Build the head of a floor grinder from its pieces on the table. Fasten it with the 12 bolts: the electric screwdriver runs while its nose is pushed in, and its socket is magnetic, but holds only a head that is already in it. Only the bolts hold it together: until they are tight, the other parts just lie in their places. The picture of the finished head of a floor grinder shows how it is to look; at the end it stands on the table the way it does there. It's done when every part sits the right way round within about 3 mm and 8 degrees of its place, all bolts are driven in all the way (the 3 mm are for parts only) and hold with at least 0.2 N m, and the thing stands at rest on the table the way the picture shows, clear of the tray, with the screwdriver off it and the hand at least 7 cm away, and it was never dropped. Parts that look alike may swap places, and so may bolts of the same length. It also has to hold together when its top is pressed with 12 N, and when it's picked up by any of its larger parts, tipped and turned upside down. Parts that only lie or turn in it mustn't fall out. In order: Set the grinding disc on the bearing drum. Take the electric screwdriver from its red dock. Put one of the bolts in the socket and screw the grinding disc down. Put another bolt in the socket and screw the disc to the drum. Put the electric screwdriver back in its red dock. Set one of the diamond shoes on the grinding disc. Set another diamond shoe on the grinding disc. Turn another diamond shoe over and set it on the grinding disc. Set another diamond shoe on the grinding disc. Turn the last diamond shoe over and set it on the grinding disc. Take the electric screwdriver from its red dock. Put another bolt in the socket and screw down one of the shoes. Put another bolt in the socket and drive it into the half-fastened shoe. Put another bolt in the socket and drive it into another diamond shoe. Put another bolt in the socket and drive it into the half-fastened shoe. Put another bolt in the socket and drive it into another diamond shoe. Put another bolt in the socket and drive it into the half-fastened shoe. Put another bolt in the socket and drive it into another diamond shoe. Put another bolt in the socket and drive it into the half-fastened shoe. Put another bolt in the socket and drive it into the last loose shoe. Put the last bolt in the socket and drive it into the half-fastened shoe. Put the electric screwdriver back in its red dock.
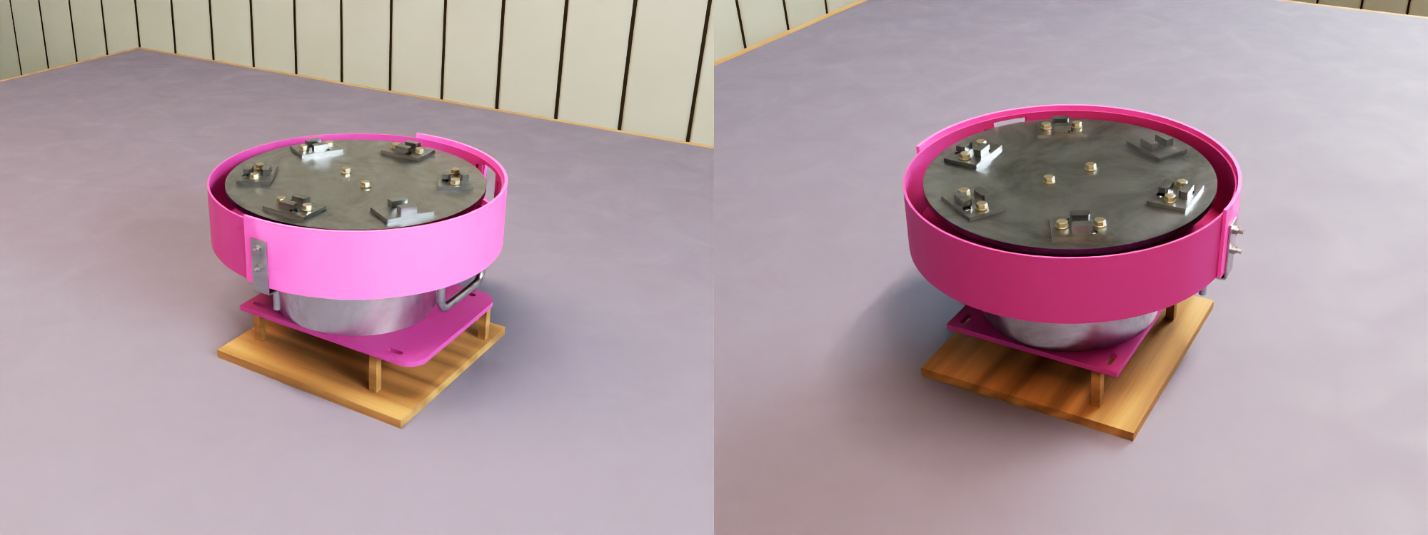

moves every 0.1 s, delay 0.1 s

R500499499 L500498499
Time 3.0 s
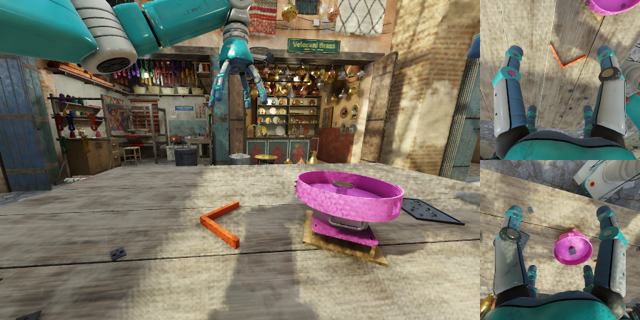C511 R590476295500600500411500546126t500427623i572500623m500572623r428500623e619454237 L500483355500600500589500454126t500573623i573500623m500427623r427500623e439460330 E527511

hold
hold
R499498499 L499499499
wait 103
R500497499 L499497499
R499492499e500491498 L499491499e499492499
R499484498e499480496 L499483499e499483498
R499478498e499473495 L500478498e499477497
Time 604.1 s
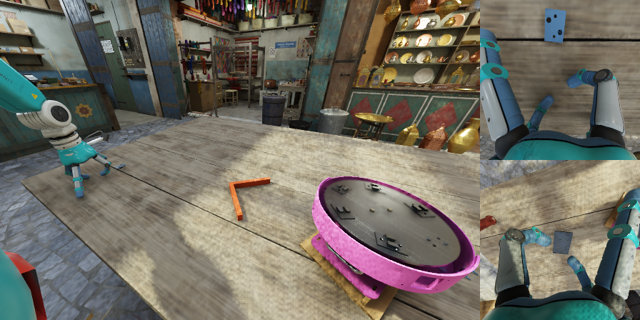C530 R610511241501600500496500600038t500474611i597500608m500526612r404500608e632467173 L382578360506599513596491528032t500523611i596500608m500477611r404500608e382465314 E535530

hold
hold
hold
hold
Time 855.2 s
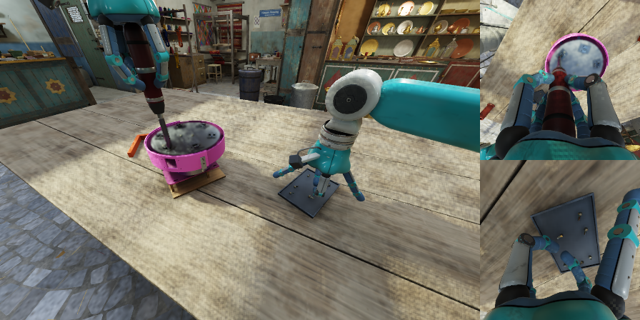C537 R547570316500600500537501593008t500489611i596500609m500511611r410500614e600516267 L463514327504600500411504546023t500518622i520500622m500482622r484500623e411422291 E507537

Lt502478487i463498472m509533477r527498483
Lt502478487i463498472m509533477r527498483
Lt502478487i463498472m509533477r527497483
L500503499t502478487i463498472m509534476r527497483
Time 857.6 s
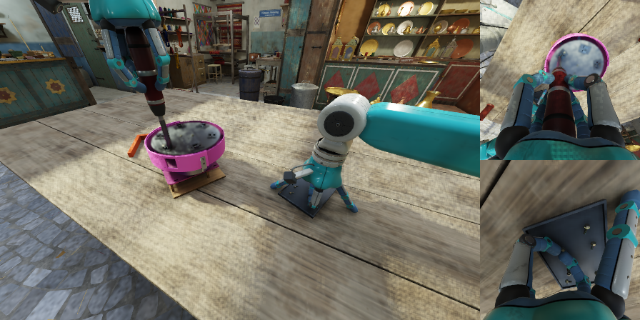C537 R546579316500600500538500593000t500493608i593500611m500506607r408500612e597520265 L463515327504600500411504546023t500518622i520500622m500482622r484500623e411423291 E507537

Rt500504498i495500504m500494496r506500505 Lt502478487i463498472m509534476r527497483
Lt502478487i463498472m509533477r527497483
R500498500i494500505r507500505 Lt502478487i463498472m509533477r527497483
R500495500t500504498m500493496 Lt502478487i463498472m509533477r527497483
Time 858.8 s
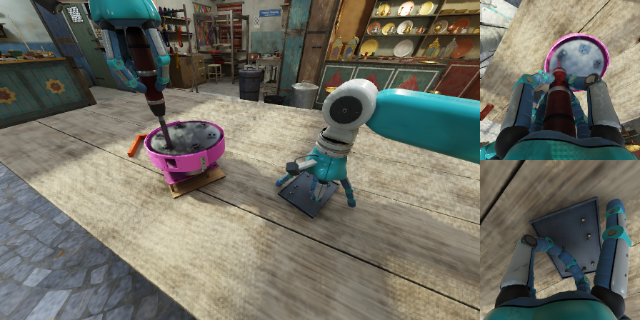C537 R546574315500600500538500593000t500494610i582500619m500505609r419500620e599518265 L463515327504600500411504546023t500518622i520500622m500482622r484500623e411423291 E507537

Ri495500502r501500500 Lt502478487i463498472m509533477r527497483
Lt502478487i463498472m509533476r527497482
Ri496500502r502500501 Lt502478487i463498472m509533476r527497482
Rr503500501 Lt502478487i463498472m509533476r527497482
Lt502478487i463498472m509533476r527497482
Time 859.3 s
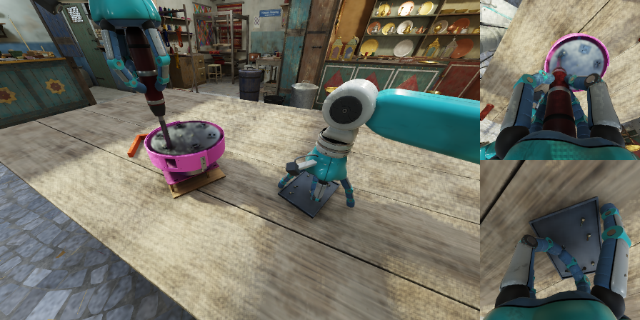C537 R546574315500600500538500593000t500494610i576500621m500505609r422500621e599518265 L463515327504600500411504546023t500518622i520500622m500482622r484500623e411423291 E507537

Rr502500501 Lt502478487i463498472m509533476r527497482
Lt502478487i463498472m509533476r527497482
Lt502478487i463498472m509533476r527497482
Lt502478487i463498472m509533476r527497482
Lt502478487i463498472m509533476r527497482
R499494500 L499501499t502478487i463498472m509533476r527497482
R499488500500500501500 L499498499t502478487i463498472m509533476r527497482
R498482499500500504500 L499493499t502478487i463498472m509533476r527497482
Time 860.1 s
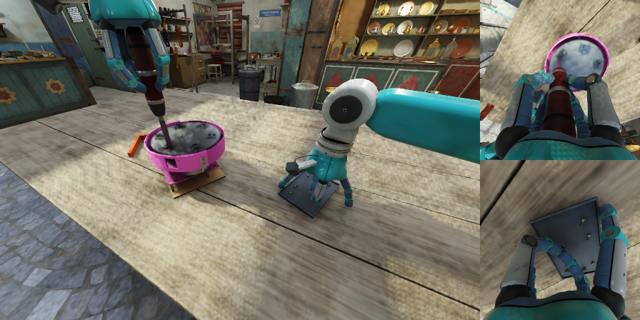C537 R546573315500600500538500593000t500494610i575500622m500505609r424500622e599518266 L463514327504600500411504546023t500518622i520500622m500482622r484500623e411423291 E507537

R497479497500499507500 L499488499t502478487i463498472m509533476r527497482
R495481495500498511500 L502482498501505499500t502478487i463498472m509534476r528497482
R494485493500497514500 L506478495501513498500t502478487i463498472m509534475r528497482
R493487492501497516500 L509482492502525495500t502478487i463498472m509534475r528497482
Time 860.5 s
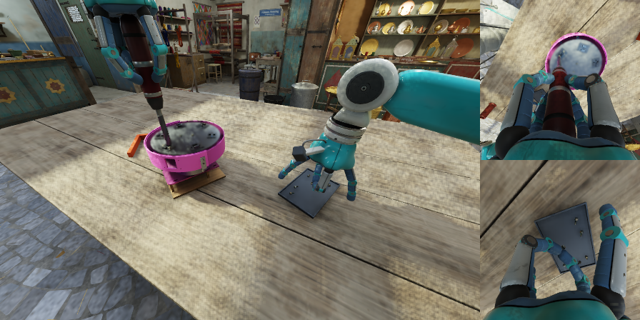C537 R545566314489599500536504593000t500494610i575500622m500505609r424500622e602517264 L463510327505600500413504548023t500518622i520500622m500482622r483500623e409421289 E507537

R492488493501497517500 L511489490503536492500t502478487i463498472m509534476r528497482
R491488494501497517500t500506495 L514494488505544491500t502478487i463498472m509534476r528497482
R492488494501497517500 L516496487507548490500t502478487i463498472m509534476r528497482
R493488493501498517500 L517497486510550489500t502478487i463498472m509534475r528497482
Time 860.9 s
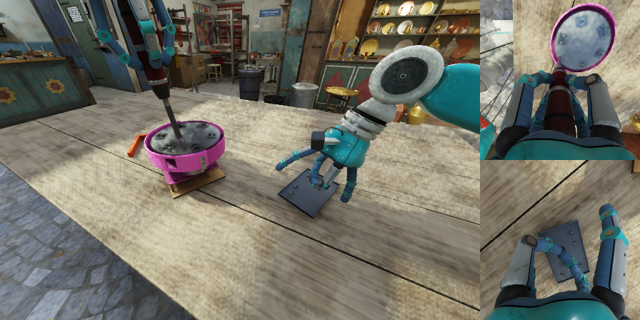C537 R540561312465594501530511595000t500494610i575500622m500505609r424500622e607520258 L469506323515599500448508585023t500518622i520500622m500482622r483500623e403424289 E507537

R493488493501498518500 L517497485512551488500t502478487i463498472m509534475r528497482
R492488494502497518500 L516497485514550489500t502478487i463498472m509534475r528497482
R491488495502497517500 L516497485516549489500t502478487i463498472m509534475r528497482e489514501
R491488494502498517500 L517497485518548488500t502478487i463498472m509534475r528497482
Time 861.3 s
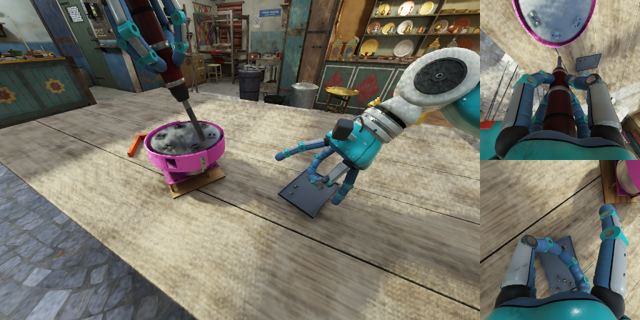C537 R537556309441581501522516596000t500494610i575500622m500505609r424500622e610524251 L477505317531595499522494597023t500518622i520500622m500482622r483500623e397431290 E507537

R491489494502498517500 L516498486520547488500t502478487i463498472m509534475r528497482
R492490494502498516500 L516498486522546488500t502478487i463498472m509534475r528497482
R493491495502499514500 L517498486524546488500t502478487i463498472m509534475r528497482e494516503
R495493496502499511500 L516503487523541489500t502478487i463498472m509534475r528497482
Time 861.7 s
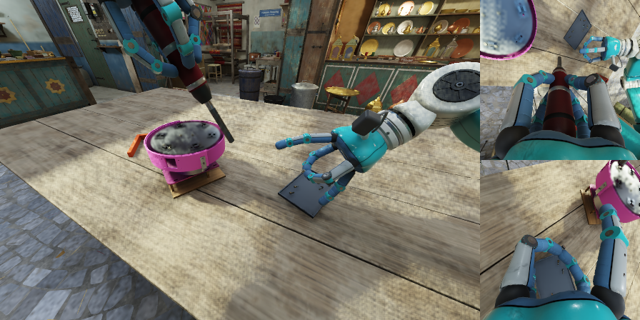C537 R532551307423563500515518597000t500494610i575500622m500505609r424500622e609529245 L484505311547588498576461553023t500518622i520500622m500482622r483500623e393439291 E507537

R496494497501499507500 L515509487521534491500t502478487i463498472m509534475r528497482
R497496498500500503500 L517516490516524493500t502478487i463498473m509534476r528497482
R499498499500500501500 L521523492509514496500t502478487i463498473m509534476r528497482
L524522495504506498500t502478487i463498473m509534476r528497482
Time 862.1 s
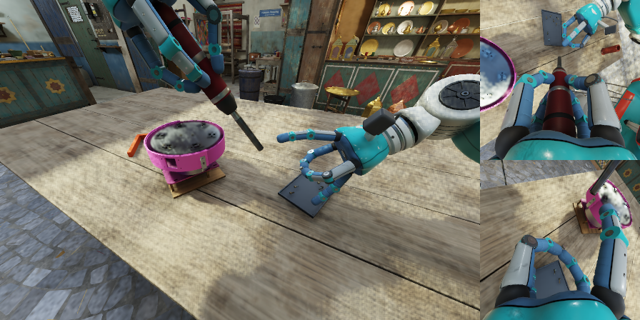C537 R530549306416554501512518598000t500494610i575500622m500505609r424500622e608531242 L492510306558582497582442495023t500518622i520500622m500482622r483500623e393446294 E507537

L526516498t502478487i463498472m509534475r528497482e527506515
L524507500t502478487i463497472m509534475r528497482
L521500501500500500500t502478487i463497473m509534476r528497482
L515497502t502478487i463497472m509534476r528497482
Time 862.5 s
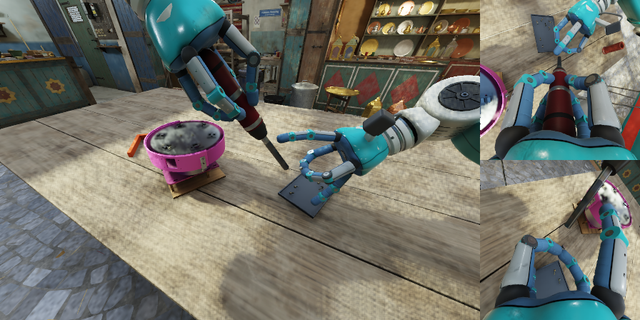C537 R530549306416554501512518598000t500494610i575500622m500505609r424500622e608532242 L503518305559581497580441489023t500518622i520500622m500482622r483500623e404449300 E507537

R500498499 L509497502t502478487i463497473m509534476r528497482
L504497501t502478487i463497473m509534476r528497482
Lt502478487i463497473m509534476r528497482
Lt502478487i463497473m509534476r528497482
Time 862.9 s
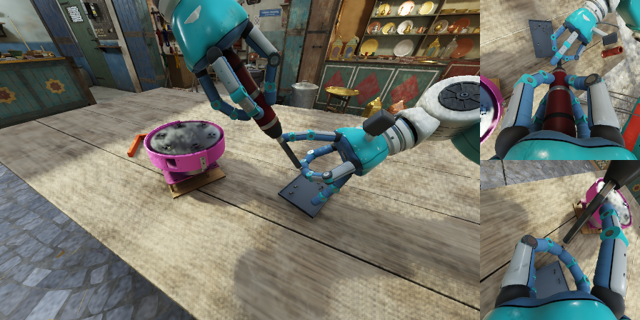C537 R530549306416554501512518598000t500494610i575500622m500505609r424500622e608532242 L508518306559581497580441489023t500518622i520500622m500482622r483500623e408450302 E507537

Lt502478487i463497473m509534476r528497482
R500498499 Lt502478487i463497473m509534476r528497482
Lt502478487i463497473m509534476r528497482
Lt502478487i463497473m509534476r528497482
Lt502478487i463497473m509534476r528497482
Lt502478487i463497473m509534476r528497482
Lt502478487i463497473m509534476r528497482
Lt502478487i464497473m509534476r528497482
Lt502478487i464497473m509534476r528497482
Lt502478487i464497473m509534476r528497482
Lt502478487i463497473m509534476r528497482
Lt502478487i463497473m509534476r528497482
L500498499t502478487i464497473m509534476r528497482
L501499498t502478487i464497473m509534476r528497482
L501501498t502478487i464497473m509534476r528497482
L501501499t502478487i464497473m509534476r528497482
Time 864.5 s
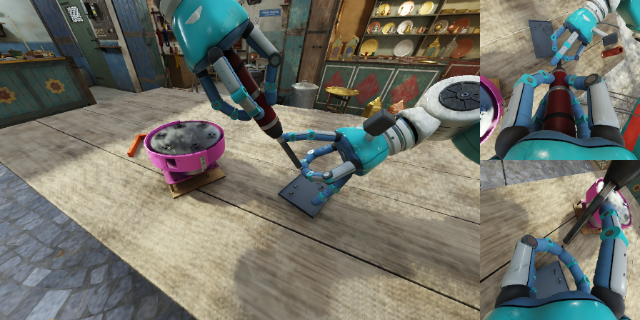C537 R530549306416554501512518598000t500494610i575500622m500505609r424500622e608532242 L508518306559581497580441489023t500518622i520500622m500482622r483500623e409450302 E507537

L501500500t502478487i464497473m509534476r528497482
L502499500t502478487i464497473m509534476r528497482
Lt502478487i464497473m509534476r528497482
Lt502478487i464497473m509534476r528497482
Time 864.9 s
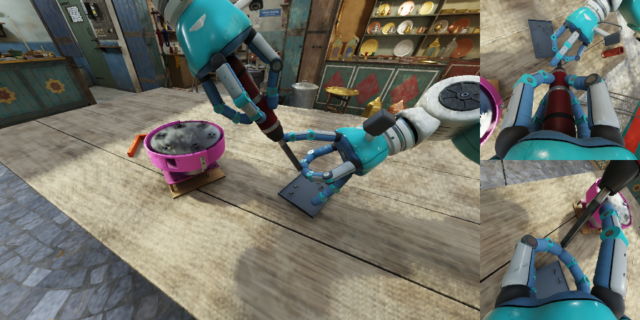C537 R530549306416554501512518598000t500494610i575500622m500505609r424500622e608532242 L509519306559581497580441489023t500518622i520500622m500482622r483500623e410451303 E507537

L500497500t502478487i464497473m509534476r528497482
L501497501t502478487i464497473m509534476r528497482
Lt502478487i464497473m509534476r528497482
Lt502478487i464497473m509534476r528497482
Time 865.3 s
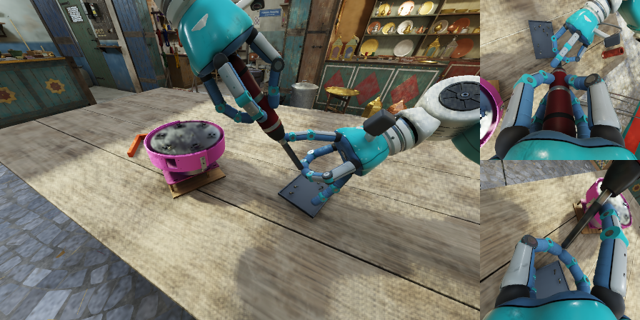C537 R530549306416554501512518598000t500494610i575500622m500505609r424500622e608532242 L509519306559581497580441488023t500518622i520500622m500482622r483500623e410451303 E507537

Lt502478487i464497473m509534476r528497482
Lt502478487i464497473m509534476r528497482
Lt502478487i464497473m509534476r528497482
Lt502478487i464497473m509534476r528497482
Lt502478487i464497473m509534476r528497482
Lt502478487i464497473m509534476r528497482
Lt502478487i464497473m509534476r528497482
Lt502478487i464497473m509534476r528497482
Lt502478487i464497473m509534476r528497482
Lt502478487i464497473m509534476r528497482
Lt502478487i464497473m509534476r528497482
L500498498t502478487i464497473m509534476r528497482
L499498497t502478487i464497473m509534476r528497482
Lt502478487i464497473m509534476r528497482
L500498499t502478487i464497473m509534476r528497482
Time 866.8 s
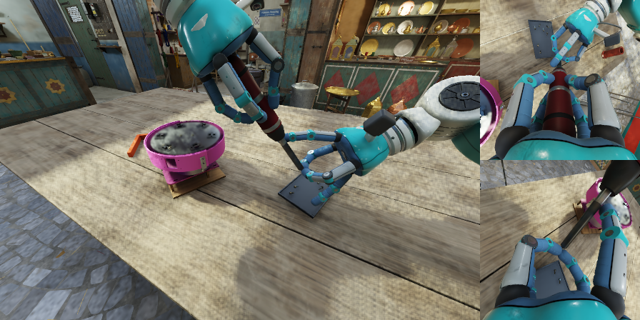C537 R530549306416554501512518598000t500494610i575500622m500505609r424500622e608532242 L509519306559581497580441489023t500518622i520500622m500482622r483500623e410451303 E507537

L501498500t502478487i464497473m509534476r528497482
Lt502478487i464497473m509534476r528497482
L501498500t502478487i464497473m509534476r528497482
Lt502478487i464497473m509534476r528497482
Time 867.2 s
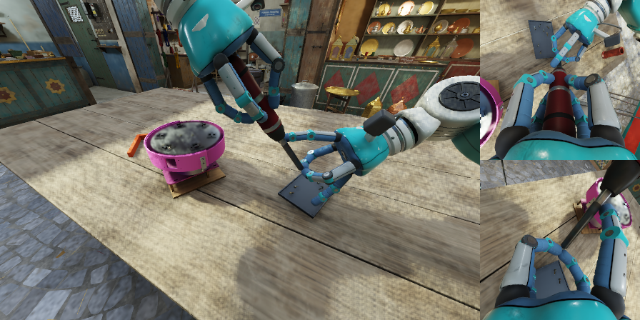C537 R530549306416554501512518598000t500494610i575500622m500505609r424500622e608532242 L509519306559581497580441489023t500518622i520500622m500482622r483500623e410451303 E507537

Lt502478487i464497473m509534476r528497482
Lt502478487i464497473m509534476r528497482
Lt502478487i464497473m509534476r528497482
Lt502478487i464497473m509534476r528497482
Lt502478487i464497473m509534476r528497482
Rt500506496 Lt502478487i464497473m509534476r528497482
Lt502478487i464497473m509534476r528497482
Lt502478487i464497473m509534476r528497482
Rm500490492 Lt502478487i464497473m509534476r528497482
L500498499499498500500t502478487i464497473m509534476r528497482
L500499499495494500500t502478487i464497473m509534476r528497482
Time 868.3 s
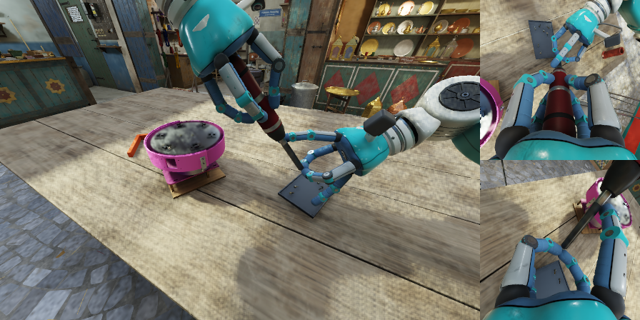C537 R530549306416554501512518598000t500494610i575500622m500505610r424500622e608532242 L509519306559581497580441489023t500518622i520500622m500482622r483500623e410451303 E507537

L500499499490487500500t502478487i464497473m509534476r528497482
L500498499485479500500t502478487i464497473m509534476r528497482e501496499
L500498499481475500500t502478487i464497473m509534476r528497482
R500497499 L500497499479472500500t502478487i464497473m509534476r528497482
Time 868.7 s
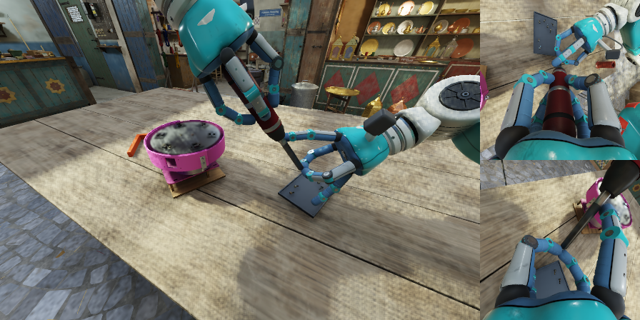C537 R530548306416554501512518598000t500494610i575500622m500506610r424500622e608531242 L509519306559580496579442519023t500518622i520500622m500482622r483500623e410450303 E507537

L500497500478471500500t502478487i464497473m509534476r528497482e501494499
L500498500479472500500t502478487i464497473m509534475r528497481
L500498501480473500500t502478487i464497473m509534475r528497481
L500497500480474500500t502478487i464497473m509534475r528497481
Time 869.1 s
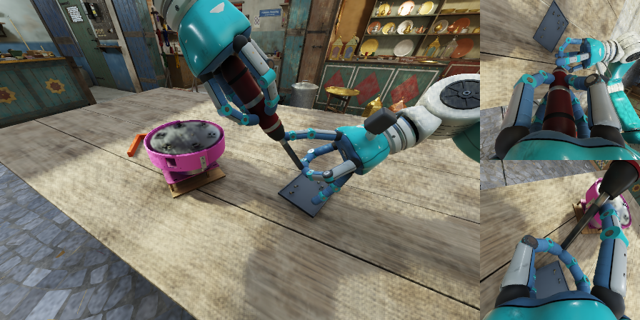C537 R530548306416554501512518598000t500494610i575500622m500506610r424500622e608531242 L510519307561579496561457567023t500518622i520500622m500482622r483500623e410448302 E507537

L499497500486482500500t502478487i464497473m509534476r528497482
L499498500499497500500t502478487i464497473m509534476r528497482
L500498499t502478487i464497473m509534476r528497482
L500497499497496500500t502478487i464497473m509534476r528497482
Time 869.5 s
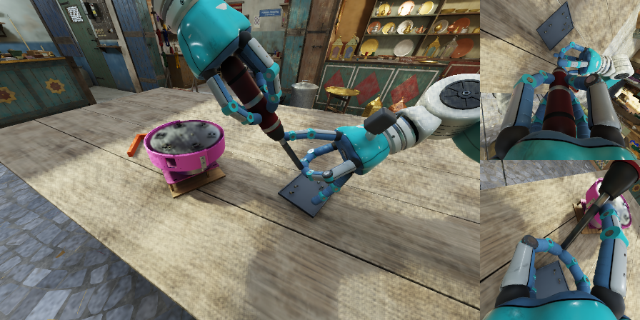C537 R530548306416554501512518598000t500494610i575500622m500506610r424500622e608531242 L509519307562579496547467582023t500518622i520500622m500482622r483500623e410447302 E507537

L500497499495493500500t502478487i464497473m509534476r528497482
L500497499500499500500t502478487i464497473m509534475r528497481
L500497499503504500500t502478487i464497473m509534476r528497482
Lt502478487i464497473m509534475r528497481
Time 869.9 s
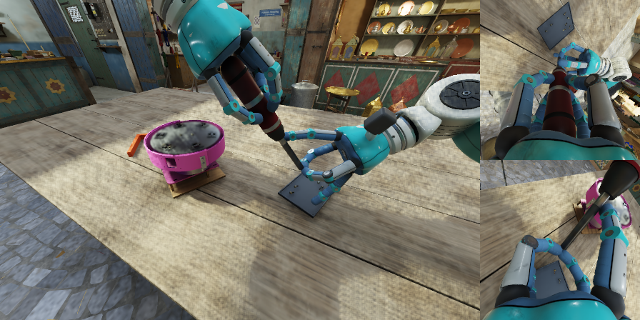C537 R530548306416554501512518598000t500494610i575500622m500506610r424500622e608531242 L510519307562579496544469584023t500518622i520500622m500482622r484500623e411447302 E507537

Lt502478487i464497473m509534475r528497481
Lt502478487i464497473m509534475r528497481
Lt502478487i464497473m509534476r528497482
Lt502478487i464497473m509534476r528497482
Lt502478487i464497473m509534475r528497481
Lt502478487i464497473m509534475r528497481
Lt502478487i464497473m509534475r528497481
Rm500489491 Lt502478487i464497473m509534476r528497482
Lt502478487i464497473m509534476r528497482
Lt502478487i464497473m509534475r528497481
Lt502478487i464497473m509534475r528497481
Lt502478487i464497473m509534475r528497481
Lt502478487i464497473m509534475r528497481
Lt502478487i464497474m509534476r528497482
Lt502478487i464497474m509534476r528497482
Lt502478487i464497473m509534475r528497481
Lt502478487i464497473m509534475r528497481
Lt502478487i464497473m509534475r528497481
Lt502478487i464497473m509534475r528497481
Lt502478487i464497473m509534475r528497481
Lt502478487i464497473m509534475r528497481
Rt500505496 Lt502478487i464497474m509534476r528497482
Lt502478487i464497474m509534476r528497482
Lt502478487i464497473m509534475r528497481
Lt502478487i464497473m509534475r528497481
Lt502478487i464497473m509534475r528497481
Lt502478487i464497474m509534476r528497482
Lt502478487i464497474m509534476r528497482
Lt502478487i464497473m509534475r528497481
Lt502478487i464497473m509534475r528497481
Rm500489490 Lt502478487i464497473m509534475r528497481
Lt502478487i464497474m509534476r528497482
R500497499 Lt502478487i464497474m509534476r528497482
Lt502478487i464497473m509534475r528497481
R499497499 Lt502478487i464497473m509534475r528497481
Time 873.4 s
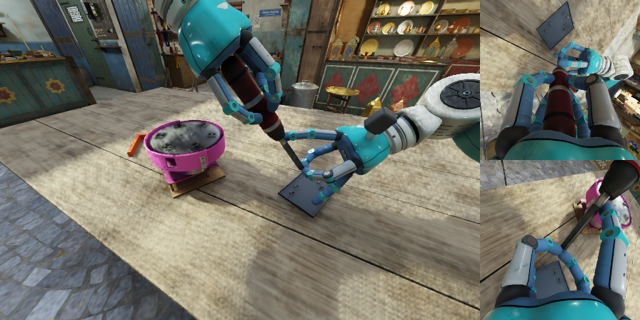C537 R530548306416554501512518598000t500494610i575500622m500506610r424500622e608531242 L510519307562579496546469583023t500518622i520500622m500482622r484500623e411447302 E507537

Rt500504497m500491492 Lt502478487i464497473m509534475r528497481
Rt500502499m500496497 Lt502478487i464497473m509534476r528497481
Rt500499500m500501500 Lt502478487i464497474m509534476r528497482
Rt500498500m500502500 Lt502478487i464497474m509534476r528497482
Rt500497500m500503500 Lt502478487i464497474m509534476r528497482
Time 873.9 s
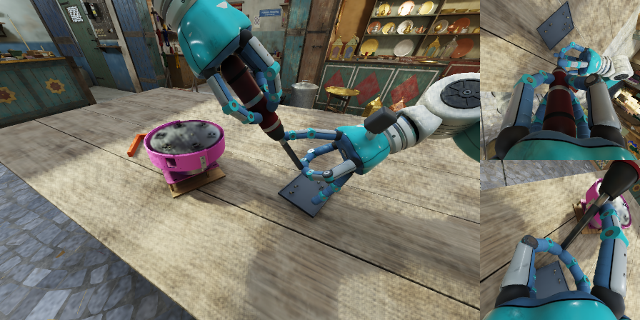C537 R530548306416554501512518598000t500494610i575500622m500506610r424500622e608531242 L510519307562579496546469583023t500518622i520500622m500482622r484500623e411447302 E507537

Rm500502500 Lt502478487i464497474m509534476r528497482
Rt500498500m500502500 Lt502478487i464497473m509534475r528497481
Rm500501500 Lt502478487i464497473m509534475r528497481
Lt502478487i464497473m509534475r528497481
R501498499i509500495m500501500r491500495 Lt502478487i464497473m509534475r528497481
R504497498t500499501i513500493m500501501r488500493 Lt502478487i464497474m509534476r528497482
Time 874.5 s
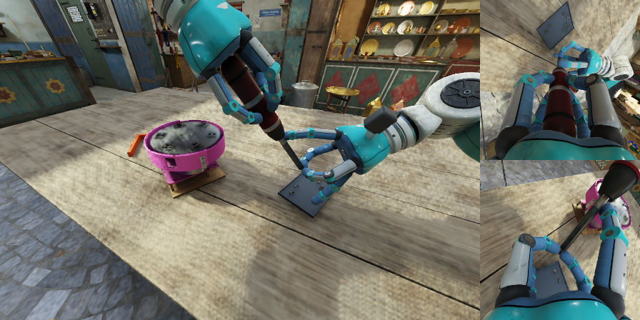C537 R530548306416554501512518598005t500491610i575500622m500509610r424500622e608531242 L510519307562579496546469583023t500518622i520500622m500482622r484500623e411447302 E507537

R509496498i514500492r486500491 L497497498t502478487i464497474m509534476r528497482
R514496499t500499501i512500492m500501501r489500493 L494496497t502478487i464497473m509534475r528497481
R517498501501500498500i508500494r491500494 L487494498t502478487i464497473m509534475r528497481
R518500503502499495500i506500495r493500495 L481491499t502478487i464497473m509534475r528497481
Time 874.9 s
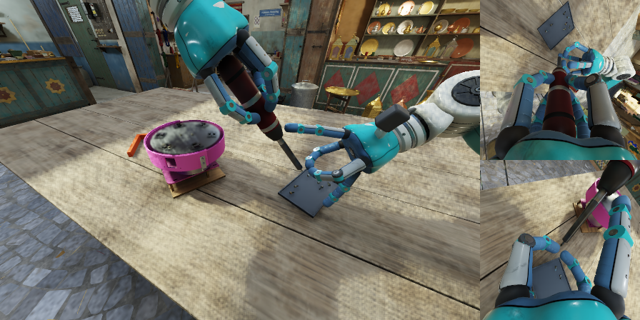C537 R534547306416554501512518598007t500490611i589500614m500510611r411500614e610531241 L508519307562579496546469583023t500518622i520500622m500482622r484500623e409447302 E507537

R513505506503498487500i504500496 L478486501500500501500t502478487i464497474m509534476r528497482
R508511510504496479500t500499500m500501500r498500498 L476480504500500504500t502478487i464497474m509534476r528497482
R500516513505494472500i503500497 L476477510500500510500t502478487i464497474m509534476r528497482
R493521515505493467500i503500497r499500499 L475478516500500517500t502478487i464497473m509534475r528496481e502478493
